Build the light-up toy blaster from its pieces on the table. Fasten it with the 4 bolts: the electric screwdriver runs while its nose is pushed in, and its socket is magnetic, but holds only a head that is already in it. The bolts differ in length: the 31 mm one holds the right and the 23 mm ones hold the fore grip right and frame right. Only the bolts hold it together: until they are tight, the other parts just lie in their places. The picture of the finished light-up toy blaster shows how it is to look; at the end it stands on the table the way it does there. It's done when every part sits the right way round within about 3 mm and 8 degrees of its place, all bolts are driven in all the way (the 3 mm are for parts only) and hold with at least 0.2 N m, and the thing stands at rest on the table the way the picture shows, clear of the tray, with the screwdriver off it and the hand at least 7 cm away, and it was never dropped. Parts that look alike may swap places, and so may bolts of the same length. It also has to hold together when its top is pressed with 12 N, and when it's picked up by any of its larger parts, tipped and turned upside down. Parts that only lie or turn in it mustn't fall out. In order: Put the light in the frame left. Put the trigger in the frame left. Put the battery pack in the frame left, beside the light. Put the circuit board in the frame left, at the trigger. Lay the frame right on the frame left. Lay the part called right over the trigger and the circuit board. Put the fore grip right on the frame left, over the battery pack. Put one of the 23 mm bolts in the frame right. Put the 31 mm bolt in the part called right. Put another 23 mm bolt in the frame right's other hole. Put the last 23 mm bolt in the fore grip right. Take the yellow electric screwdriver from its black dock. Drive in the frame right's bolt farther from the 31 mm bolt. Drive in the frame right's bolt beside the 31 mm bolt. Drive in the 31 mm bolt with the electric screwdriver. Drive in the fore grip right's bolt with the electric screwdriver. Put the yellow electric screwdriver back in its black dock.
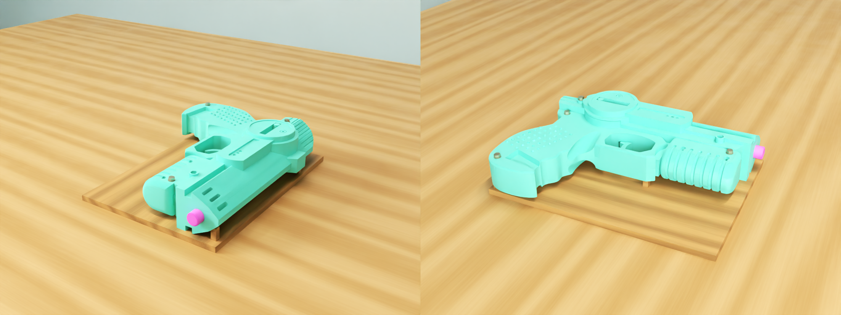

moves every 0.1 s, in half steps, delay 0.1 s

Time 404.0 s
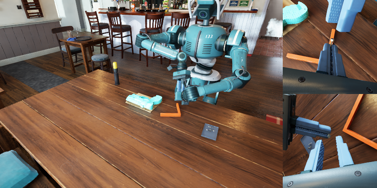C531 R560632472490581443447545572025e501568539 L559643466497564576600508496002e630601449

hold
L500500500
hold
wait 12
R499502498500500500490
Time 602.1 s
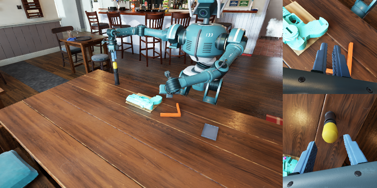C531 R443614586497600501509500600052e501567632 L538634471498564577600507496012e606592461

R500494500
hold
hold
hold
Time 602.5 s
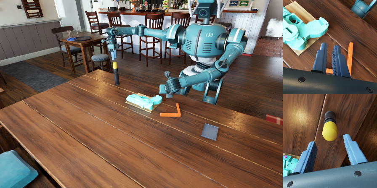C531 R443613586497600501509499600052e501567632 L538634471498564577600507496012e606592461

hold
hold
hold
hold
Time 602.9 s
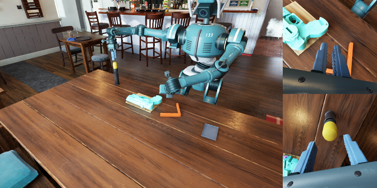C531 R443613586497600501509499600052e501567632 L538634471498564577600507496012e606592461

hold
hold
hold
hold
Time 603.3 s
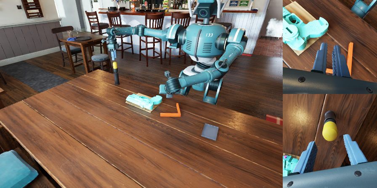C531 R443613586497600501509499600052e501567632 L538634471498564577600507496012e606592461

done
